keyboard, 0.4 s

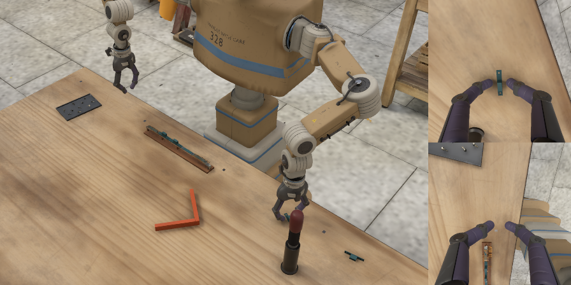R -328 1067 1488, 0 100 2, 66 -1 75, 18, tips 0 -18 146, 0 17 147. L 208 1161 959, 0 100 1, 95 0 32, 23, tips 0 20 146, 0 -20 147. Base. Camera 1178, -1 67 74, 100 1 0

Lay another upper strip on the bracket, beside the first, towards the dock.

L> d2 s3 x4 thumb 0 -3 1 index 0 4 0
